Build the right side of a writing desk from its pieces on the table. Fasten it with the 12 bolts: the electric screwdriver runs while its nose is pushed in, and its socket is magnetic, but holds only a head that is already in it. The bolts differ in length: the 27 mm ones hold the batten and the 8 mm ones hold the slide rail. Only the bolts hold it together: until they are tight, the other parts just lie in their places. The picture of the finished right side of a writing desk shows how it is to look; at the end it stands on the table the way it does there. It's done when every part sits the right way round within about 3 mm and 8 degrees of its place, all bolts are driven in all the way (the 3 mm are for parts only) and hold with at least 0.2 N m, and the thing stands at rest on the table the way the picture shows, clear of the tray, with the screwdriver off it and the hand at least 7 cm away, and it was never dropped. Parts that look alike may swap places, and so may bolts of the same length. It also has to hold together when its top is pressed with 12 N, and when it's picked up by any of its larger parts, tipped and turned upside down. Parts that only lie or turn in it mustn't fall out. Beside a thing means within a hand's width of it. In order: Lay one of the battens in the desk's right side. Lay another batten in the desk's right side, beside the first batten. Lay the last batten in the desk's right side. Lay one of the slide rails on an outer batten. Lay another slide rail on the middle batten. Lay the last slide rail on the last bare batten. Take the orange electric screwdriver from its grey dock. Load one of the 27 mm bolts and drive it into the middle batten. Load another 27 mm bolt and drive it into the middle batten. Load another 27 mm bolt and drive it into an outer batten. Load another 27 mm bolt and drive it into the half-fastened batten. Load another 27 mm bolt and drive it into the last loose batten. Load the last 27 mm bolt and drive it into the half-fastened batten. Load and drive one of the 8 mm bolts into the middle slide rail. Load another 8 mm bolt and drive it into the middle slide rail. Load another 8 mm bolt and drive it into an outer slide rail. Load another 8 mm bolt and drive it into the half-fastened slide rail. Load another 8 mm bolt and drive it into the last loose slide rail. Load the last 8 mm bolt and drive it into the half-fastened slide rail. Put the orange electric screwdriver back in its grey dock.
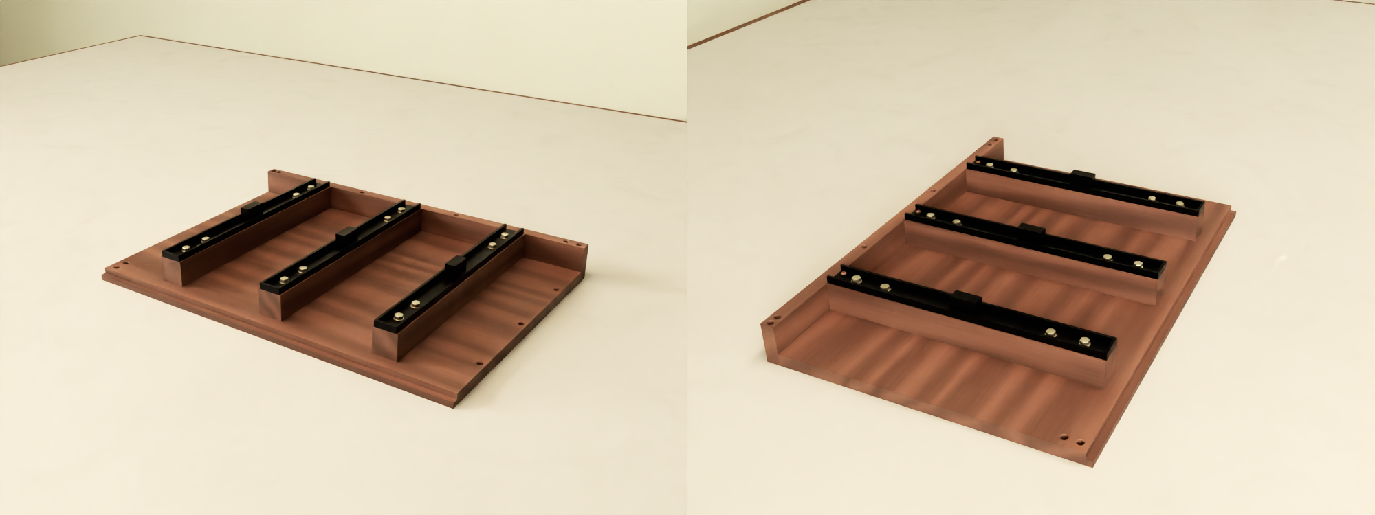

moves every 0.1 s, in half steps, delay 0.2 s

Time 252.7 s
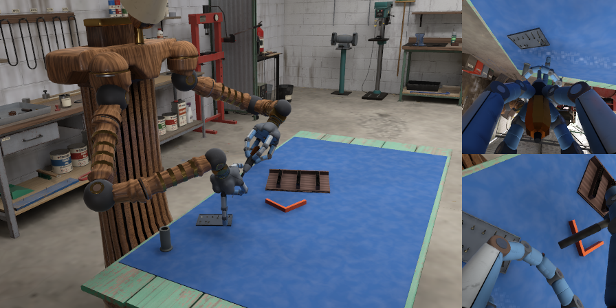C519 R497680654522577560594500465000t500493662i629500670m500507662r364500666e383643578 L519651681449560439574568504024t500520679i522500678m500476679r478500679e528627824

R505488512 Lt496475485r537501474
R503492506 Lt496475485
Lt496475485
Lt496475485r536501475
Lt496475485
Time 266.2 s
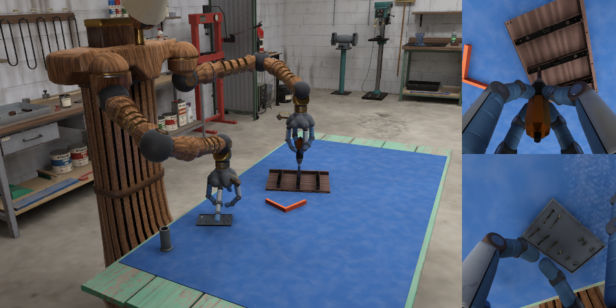C519 R486698661499600500402500519006t500487663i640500663m500513663r356500660e435599575 L577660732500600498474501597024t500520679i522500678m499476679r478499678e537568827

L497506500t496476486
L497506500t496476486
L497506500t496476486
Lt496476485i473501483m498536477r536500475
Lt496476485
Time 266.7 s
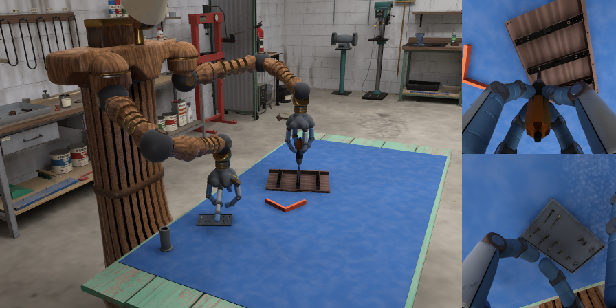C519 R486698661499600500402500519006t500487663i640500663m500513663r356500660e435599575 L577662732499600499474501597024t500521679i522500678m500476679r478499678e537569827

Lt496476485
Lt496476485
Lt496476485
Lt496476485
L499498501t496476485
L499502501t496476485
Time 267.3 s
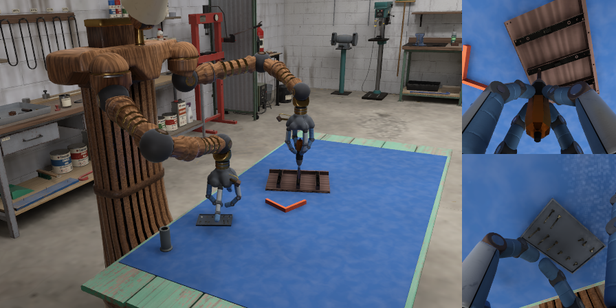C519 R486698661499600500402500519006t500487663i640500663m500513663r356500660e435599574 L577662732499600498474501597024t500520679i522500678m500476679r478499678e537569827

L497504500t496476485
L497504500t496476485
L497506500t496476486
L497506500t496476486
L497504500t496476485
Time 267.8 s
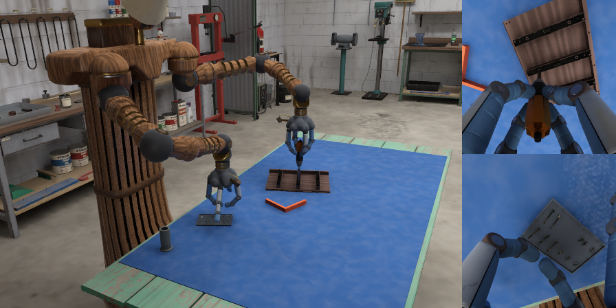C519 R486698661499600500402500519006t500487663i640500663m500513663r356500660e435599575 L577664732499600498474501597024t500520679i522500678m500476679r478499678e538570827

L497504500t496476485
L497504500t496476485
Lt496476486r535500476
Lt496476486
Lt496476485r536500475
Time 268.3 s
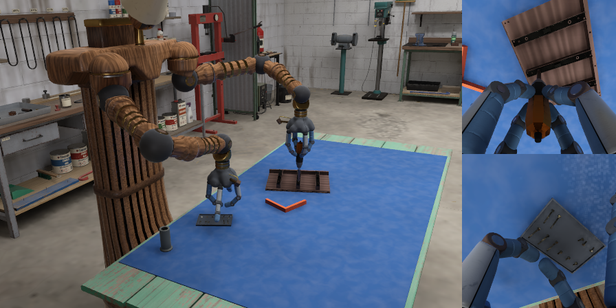C519 R485698661500600500402500519006t500487663i640500663m500513663r356500660e435599575 L577665732499600498474501597024t500520679i522500678m500476679r478499678e538571827

Lt496476485
Lt496476485
Lt496476486r535500476
Lt496476486
Lt496476485
Lt496476485r536500475
Lt496476485
Lt496476485
Lt496476486r535500476
Lt496476486
L497502500501500499500t496476485
Lt496476485r536500475
Lt496476485
L494504500t496476486
Lt496476486r535501476
L497504500t496476485
Lt496476486
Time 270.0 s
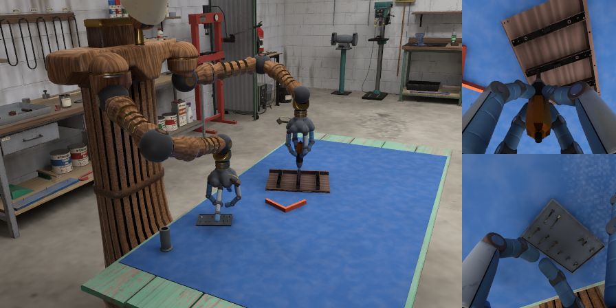C519 R486698661500600500402500519006t500487663i640500663m500513663r356500660e435599575 L577666732500600499474501597024t500520679i522500678m500476679r478499678e538571827

Lt496476485
Lt496476486
Lt496476486e503528500
L497504500t496476486
L497508500t496476486
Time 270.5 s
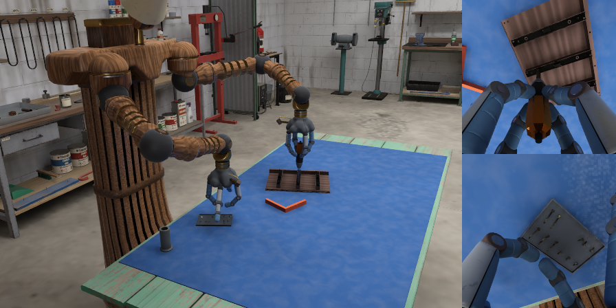C519 R486698661500600500402500519006t500487663i640500663m500513663r356500660e435599575 L577666732500600499474501597024t500520679i522500678m500476679r478500678e538571827

Lt496476486
Lt496476486r535500476
Lt496476486
L496506501t496476486
Lt496476486
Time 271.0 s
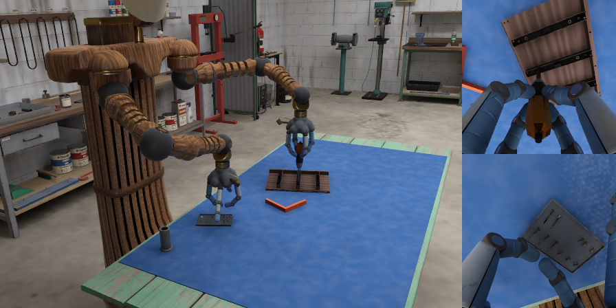C519 R486698660500600500402500519006t500487663i640500663m500513663r356500660e435598575 L577666732500600499474501597024t500520679i522500678m500476679r478500678e538574827

Lt496476486
L497506500t496476486
Lt496476486
Lt496476486
L497506500t496476486
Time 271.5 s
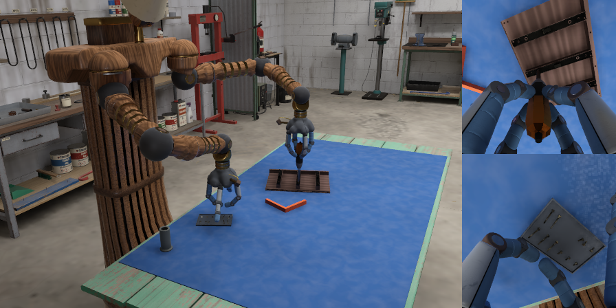C519 R486698661500600500402500519006t500487663i640500663m500513663r356500660e435598575 L577666732500600499474501597024t500520679i522500678m500476679r478499678e538575828

Lt496476486
Lt496476486
Lt496476486
L497506500t496476486
Lt496476486
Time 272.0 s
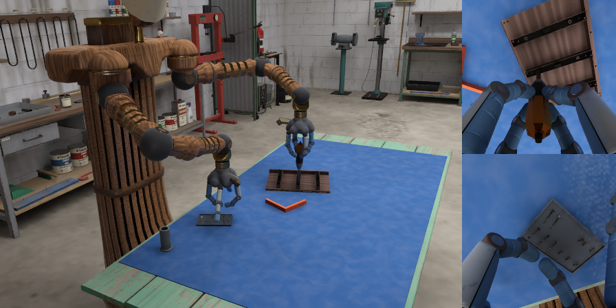C519 R486698661500600500402500519006t500487663i640500663m500513663r356500660e435598575 L577667732500600499474501597024t500520679i522500678m499476679r478499678e538575828

Lt496476486
Lt496476486
L497506500t496476486
Lt496476486
Lt496476486
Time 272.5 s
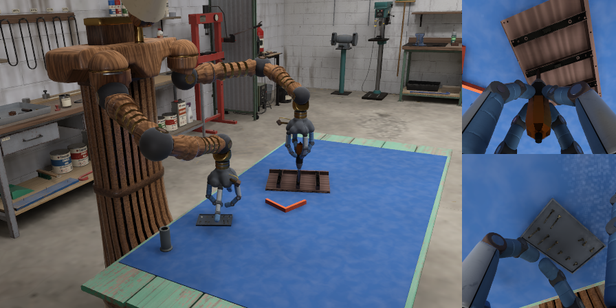C519 R486698661500600500402500519006t500487663i640500663m500513663r356500660e435598575 L577667732500600499474501597024t500520679i522500678m499476679r478499678e538575827

L497506500t496476486
Lt496476486
Lt496476486
L496506501t496476486
Lt496476486
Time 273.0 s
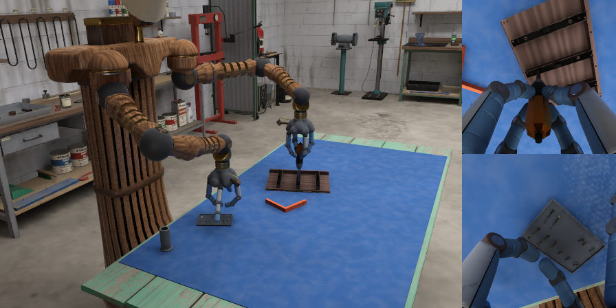C519 R485698661500600500402500519006t500487663i640500663m500513663r356500660e435598575 L577667732500600499474501597024t500520679i522500678m499476679r478499678e538575827

Rt500495500m500505500 L497506500t496476485
Rt500494500m500506500 Lt496476485
L497506500t496476485
Lt496476485
Lt496476485m499536476
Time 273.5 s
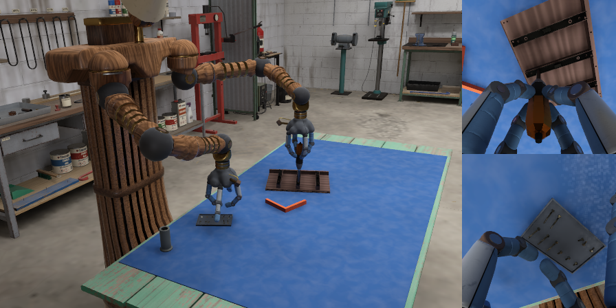C519 R485698661500600500402500519013t500483663i640500663m500516663r356500660e435598575 L577667732500600499474501597024t500520679i522500678m499476679r478499678e538575827

L497506500t496476485
Lt496476486
L497506500t496476486
Lt496476486
Lt496476486
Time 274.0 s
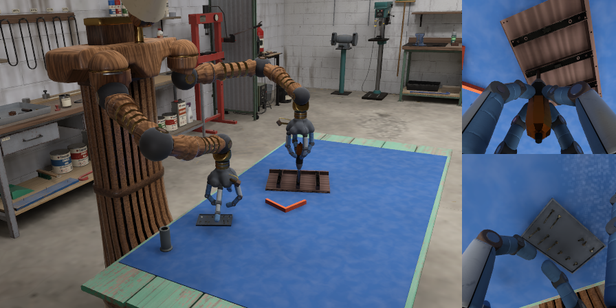C519 R485698661500600500402500519018t500482663i640500663m500519663r356500660e435598575 L577667732500600499474501597024t500520679i522500678m500476679r478499678e538575827

L497506500t496476486i474501484
Rt500505500m500495500r498500498 Lt496476486
Lt496476486
Rt500505500m500495500 Lt496476486
Rt500503498i505500495m500496497 Lt496476486
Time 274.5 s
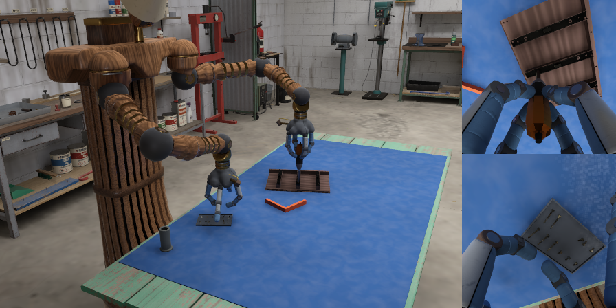C519 R485698661500600500402500519017t500482663i640500663m500519663r356500660e435598575 L577668732500600499474501597024t500520679i522500678m500476679r478499678e538575827

Rt500501500i503500498m500498500r495500496 L497506500t496476485r536500475
Lt496476485
Ri505500496r497500497 Lt496476486r535500476
Ri504500496 Lt496476486
Ri503500497 Lt496476485r536501475
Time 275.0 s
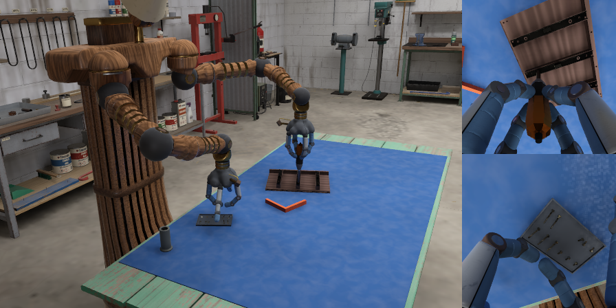C519 R485698661500600500402500519006t500487663i642500661m500513663r355500658e435598575 L577668732500600499474501597024t500520679i522500678m500476679r478499678e538576827

Ri503500497 L497506500t496476485
Lt496476485
R497500500 Lt496476486r535500476
R497510497i504500496 Lt496476485
R496522496501500499500 Lt496476486
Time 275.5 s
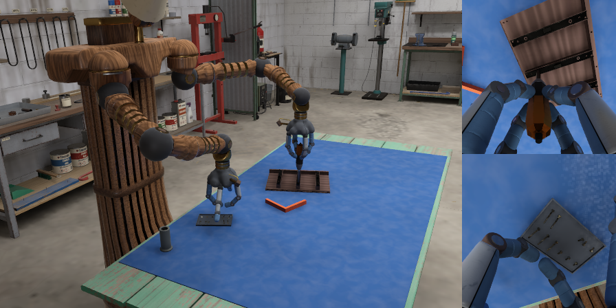C519 R486698661500600500402500519006t500487663i643500660m500512663r354500657e435598575 L577668732500600499474501597024t500520679i522500678m500476679r478500678e538576827

R496536493i504500496 Lt496476485
R495544491 Lt496476485r536500475
R495538491 L497506500t496476485
R496524496 Lt496476486i475504485r536497476
R496512498 Lt496476486i476507485m507536477r537494476
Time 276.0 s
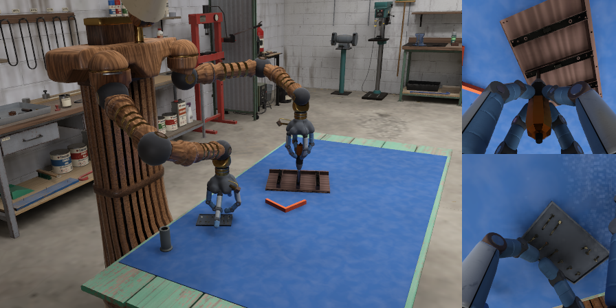C519 R485706659500600500402500519006t500487663i643500660m500512663r354500657e433603575 L577668732500600499474501597024t500520679i521497678m496476679r477502679e538576827

R497506500 Lt496476486
R497504500 Lt496476485r537498474
R497502500 Lt496475485i473502484m499536476r537500473
R497504500 Lt496475485i473501484r537500474
R497506500 Lt496475485m497536476r536500475
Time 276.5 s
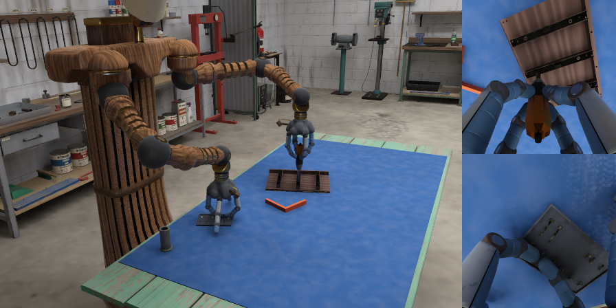C519 R484710659500600500402500519006t500487663i643500660m500512663r354500657e432605575 L577668732500600499474501597024t500521679i522501678m501476679r479499678e538576827

R499506499 Lt496475485r535501475
Rm499502501 Lt496475485
Rt500504501i503500497m500496501 Lt496475485i473500484
Lt496475485
Rt500504501m500496501 Lt496475485
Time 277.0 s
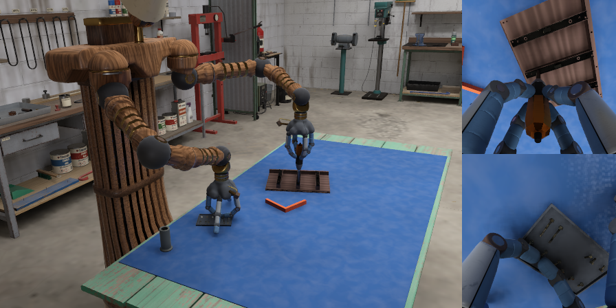C519 R484710659500600500402500519003t500489662i643500660m500511662r354500657e432605575 L577668732500600499474501597024t500521679i523501678m501476679r479499678e538576827

Rt500499500i503500497m500500499r501500501 Lt496475485r535501476
Rt500501498i501500499m500497497r504500504 Lt496475485
Ri499500501r507500506 Lt496475485m497536476
Rt500502499i498500502r508500506 Lt496475485
Ri497500502 Lt496475485
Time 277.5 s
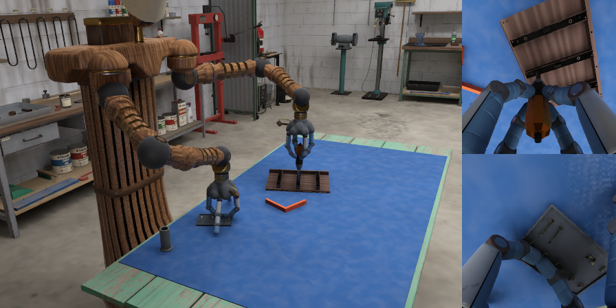C519 R485711659500600500402500519000t500492661i641500662m500508661r355500658e432605575 L577668732500600499475501597024t500521679i522500678m501476679r479499678e538576827

Ri497500502r507500505 Lt496475485r534501476
Ri498500502r507500505 Lt496475485
Ri495500504 Lt496475485
Rr506500504 Lt496475485
Ri497500502r506500504 Lt497475485i473500484
Ri498500501m500496498r508500505 Lt497475485m497536476
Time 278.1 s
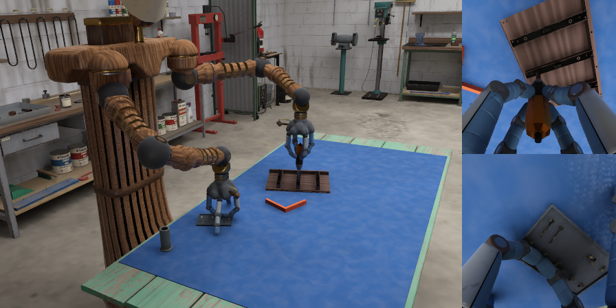C519 R485711659500600500402500519000t500492661i638500665m500508661r365500666e432605575 L577668732500600499475501597024t500521679i522500678m501476679r478499678e538576827

R497498500t500503499i496500503m500495497 Lt497475485
R497490500t500503498i492500506m500494496r508500505 Lt497475485
R497480500t500504497i492500505r508500505 Lt497475485r534501477
R499470501t500502499i496500503m500496498r508500505 Lt497475485
R499458501r504500502 Lt497475485
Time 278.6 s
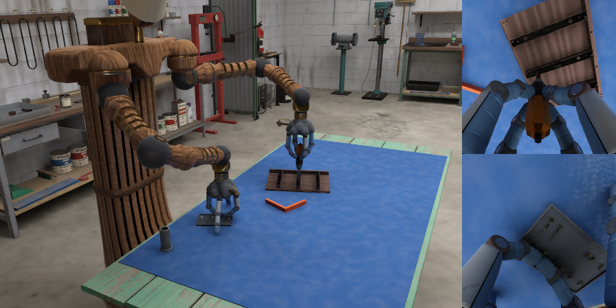C519 R484709659500600501402500519000t500493662i632500669m500508662r371500670e432605575 L577668732500600499475501597024t500520679i522500678m500476679r478499678e538576827

R497452503r499500500 Lt497475485
R499460501i505500497m500496497r496500498 Lt497475485
R499474501t500503498r496500498 Lt497475485
Lt497475485r534502477
R500498500r498500499 Lt497475485m496536476
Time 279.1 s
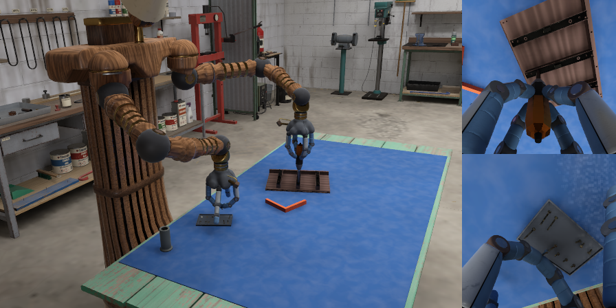C519 R484699659500600500402500519000t500493662i632500669m500507662r374500672e433599574 L577668732500600499475501597024t500521679i522500678m500476679r478499678e538576827

Ri503500498 Lt497475485
Lt497475485
Rr500500499 Lt497475485r534501477
Rr499500499 Lt497475485
Rr500500499 Lt497475485
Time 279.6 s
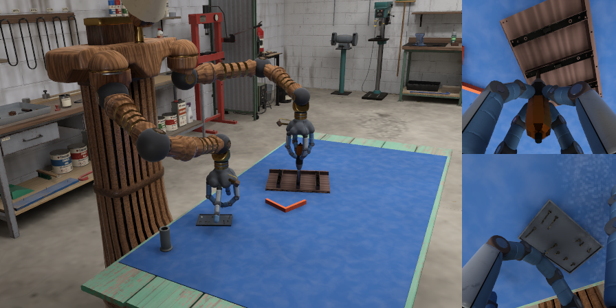C519 R485698659500600500402500519000t500493662i636500666m500507662r371500671e433598574 L577668732500600499475501597024t500521679i522500678m500476679r478500678e538576827

Lt497475485
Lt497475485m497536476
Lt497475485
Lt497475485
R497498500 Lt497475485
Lt497475485
Lt497475485
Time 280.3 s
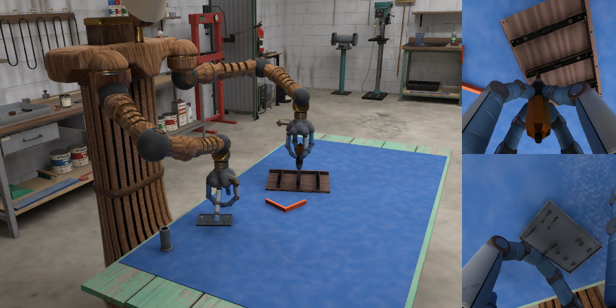C519 R485698659500600500402500519000t500494662i636500666m500507662r372500670e433598574 L577668732500600499475501597024t500521679i522500678m500476679r478500678e538576827

Lt497475485
Lt497475485
Lt497475485
Lt497475485
Lt497475485
Lt497475485m498537476
Lt497475485
Lt497475485
Lt497475485
Lt497475485
Lt497475485i473501484
Lt497475485
Lt497475485
Lt497475485r534500477
Lt497475485
Lt497475485
Lt497475485
Lt497475485
Lt497475485
Lt497475485
Lt497475485
Lt497475485
Lt497475485
Lt497475485
L497504503497500500500t497475485
L502500511491500505500t497475485
L505496517490500507500t497475485
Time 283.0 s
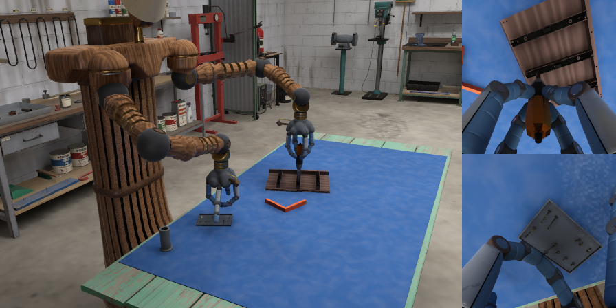C519 R485698659500600500402500519000t500494662i636500666m500507662r372500670e433598574 L577668732500600499474501597024t500521679i522500678m500476679r478499678e538576827

L502496511493500504500t497475485
L494496500499500499500t497475485
L489496485509500495500t497475485
L487494480513500493500t497475485r534501477
L492486488t497475485
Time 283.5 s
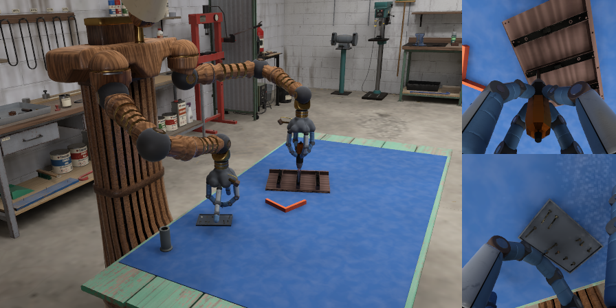C519 R485698660500600500402500519000t500494662i636500666m500507662r372500670e433598574 L578667734497600494474505596025t500521679i522500678m500477679r478499678e535578832

L497478497t497475485e503484492
Re503496500 L497468503t497475484
L497466503t497475485
L497476500t497475485
Lt497475485
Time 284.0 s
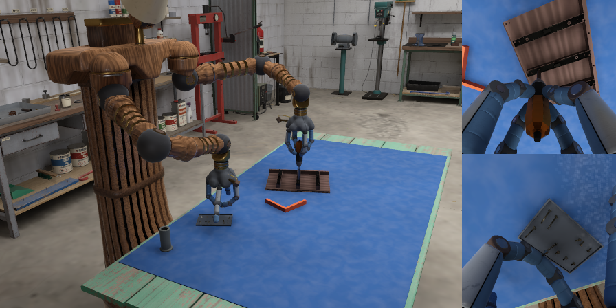C519 R485697659500600500402500519000t500494662i636500666m500507662r372500670e433599573 L577662732500600499474501597025t500521679i522500678m500476679r478500678e537572828

Lt497475485
L499496499t497475485
Lt497475485
Lt497475485
Lt497475485
Lt497475485
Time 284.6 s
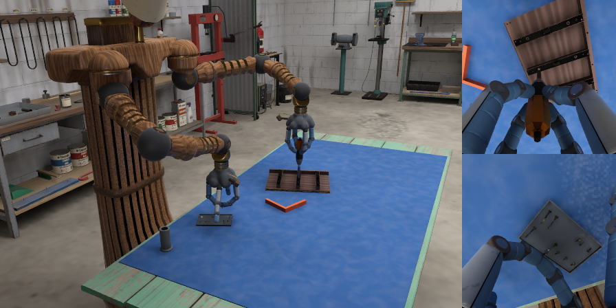C519 R485698659500600500402500519000t500494662i636500666m500507662r372500670e433598574 L577661732499600499474501597025t500521679i522500678m500476679r478500678e537571828

Lt497475485
Lt497475485
Lt497475485
Lt497475485
Lt497475485
Lt497475485
Lt497475485
Lt497475485
Lt497475485
Lt497475485
Lt497475485
Lt497475485
Lt497475485
Lt497475485
Lt497475484
Lt497475484
R499494499 Lt497475484
R499480499 Lt497475484
R502464496501508499500 Lt497475485
R505446493506526497500 Lt497475485
R507444490510546499500 Lt497475485
R506466489513562499500 Lt497474484
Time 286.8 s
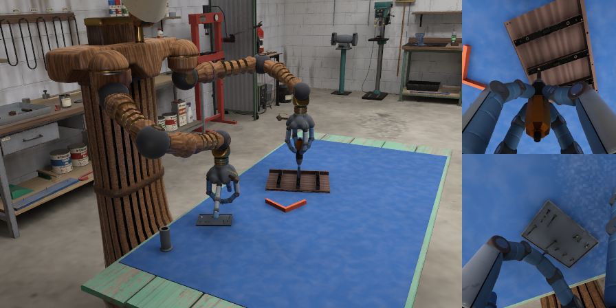C519 R485694659500600501402500521000t500494662i636500666m500507662r372500670e432596573 L577661732499600499474501597025t500521679i522500678m500476679r478500678e537571828

R502488490517574501500 Lt497474484
R503498492518578502500e443546485 Lt497475484
R505498493520576504500 Lt497475485
R505498493520576506500 Lt497475485
R505498493521576508500 L497490500t497474485
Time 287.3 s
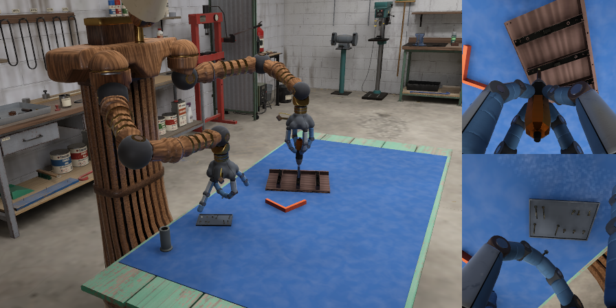C519 R487686657505599513432494573000t500494662i636500666m500507662r372500670e419602568 L577661732499600499474501597025t500521679i522500678m500476679r478500678e537571828

R505498493521574511500 L496476501t497474484m497537475
R506496492521574514500e455546504 L490460495497508500500t497474484
R506496492522574515500 L478444482491522505500t497474484
R506498492523572517500 L460440466483536511500t497474485
R505498493525570518500e461548511 L445458450473550514500t497474485
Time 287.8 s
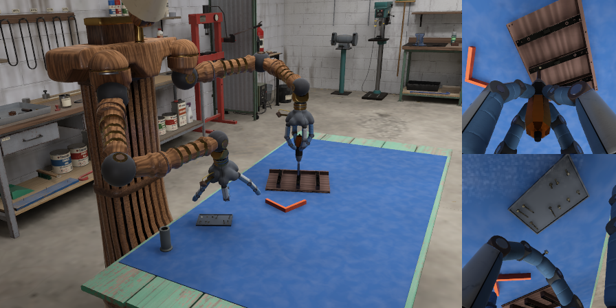C519 R490685655511595528507471595000t500494662i636500666m500507662r372500670e404616568 L576655731499600497479503598025t500521679i522500678m500477679r478500678e537569829

R505496493526570522500 L439478439465558516500t497474484
R507496493527570524500 L436488437463560513500t497474484
R507498493526570525500 L435490438459560508500t497474484e499578499
R502500493526568528500e469540520 L433490442454558507500t497474484r533501478
R502498493528566531500 L434488444452556504500t497474484
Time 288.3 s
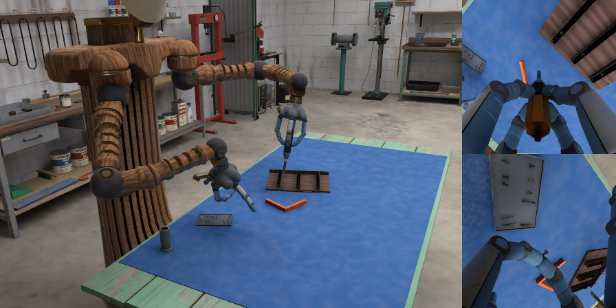C519 R493684654516589542571460558000t500494662i636500666m500507662r372500670e392630571 L560647715480594474527531591025t500521680i522500678m500477679r478500678e536580831

R505498493530566532500 L437490444450554499500t497474484
R506500495530564532500e476536522 L436494442448552496500t497474484e485604484
R506498492530560532500m500496497r500500501 L430494439445548494500t497474484r534500477
R503496492527552532500t500503498i498500501m500495496r503500502 L427498439448540491500t497474484e475602476
R502498496520538525500i497500502m500494496r506500504 L430508442458530493500t497474484
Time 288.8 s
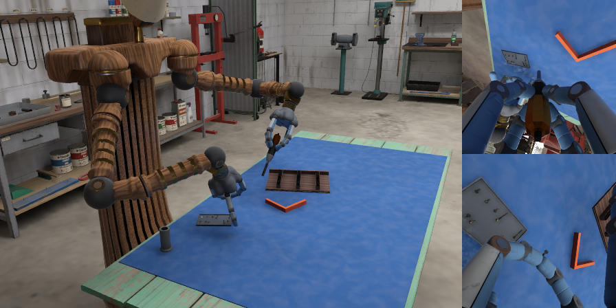C519 R494684652520582553597478498000t500494662i636500666m500507662r372500670e384641577 L543645700461578451562561548025t500521680i522500678m500477679r478500678e532605830

R500498497512524513500t500504497i495500503r508500504 L438516448470522495500t497474484e484570468
R499498499504510504500t500502498i494500504m500496497r504500502 L445526455482514498500t497474484
Ri496500502r498500499 L452526466490506498500t497474484e492536480
Ri497500501r495500498 L463522477t497474484
R499498501500500500500r495500497 L475514488t497474484
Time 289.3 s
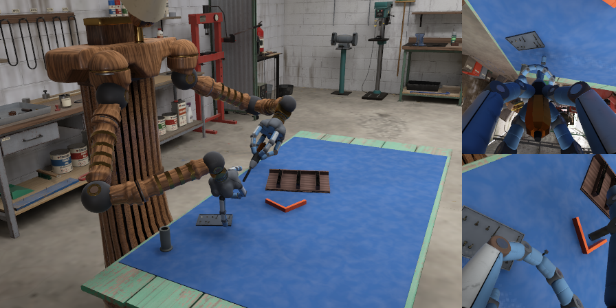C519 R495683651523577560594500465000t500494662i631500669m500507662r378500674e380646581 L525648684450562439574567506025t500521680i522500678m500477679r478500678e527627823

Rr497500498 L486504497499500501500t497474484
Lt497474484
Rr498500499 Lt497474484
Ri501500500 Lt497474483
Lt497474483
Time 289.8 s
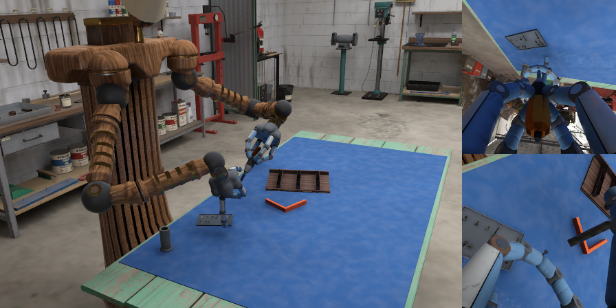C519 R495683651522577560594500465000t500493662i628500670m500507662r372500671e381646580 L520652681450561438574567505025t500521680i522500678m500477679r478500678e526631822

Lt497474484
Lt497474484
Lt497474484
Lt497474484
Lt497474484
Lt497474484
Lt497474484
Lt497474484
Lt497474484
Lt497474484
Lt497474484i472501483m498537475
Lt497474484r533501478
Lt497474484
Lt497474484r534501477
Lt497474484
Lt497474484
Lt497474484
Lt497474484
Lt497474484
R500496503 Lt497474484
R507492507 Lt497474484r533500478
R512486510 Lt497474484
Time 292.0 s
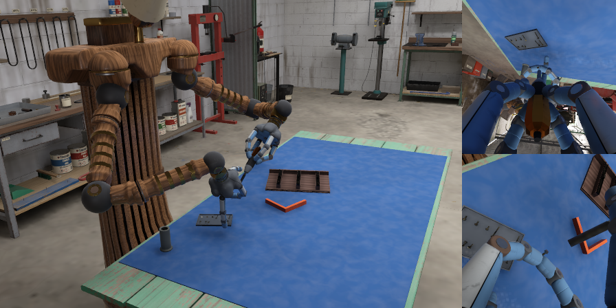C519 R495683651522577560594500465000t500493662i629500670m500507662r371500670e381646580 L520652681450561438574567505025t500521679i522500678m500477679r478500678e526631822

R515482513 Lt497474484r534501477
R514480515 Lt497474484
R509484513 Lt497474484
R504490510 Lt497474484r534501478
R500494506 Lt497474484
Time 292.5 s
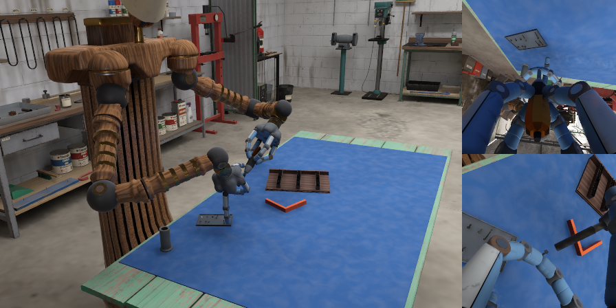C519 R499680654522577560594500465000t500493662i629500670m500507662r371500670e386644580 L520652681450561438574567505025t500521679i522500678m500477679r478500678e526631822

R499496501 Lt497474484
Lt497474484r534500477
Lt497474484
Lt497474484
Lt497474484r534501477
R499498501 Lt497474484
R500494503 Lt497474484
R501492504 Lt497474484
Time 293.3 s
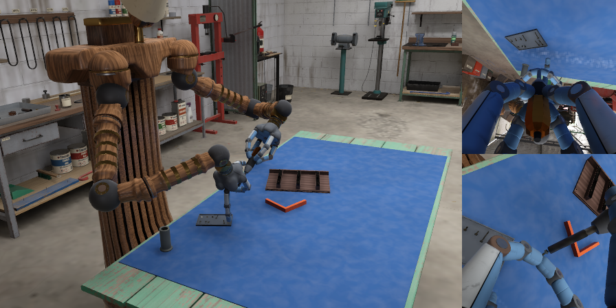C519 R500678655522577560594500465000t500493662i629500670m500507662r371500670e387644580 L520652681450561438574567505025t500521679i522500678m500477679r478500678e526631822

R501494504 Lt497474484
R500496503 Lt497474484
R498494504 Lt497474484
R498494507 Lt497474484
R501494507 Lt497474484
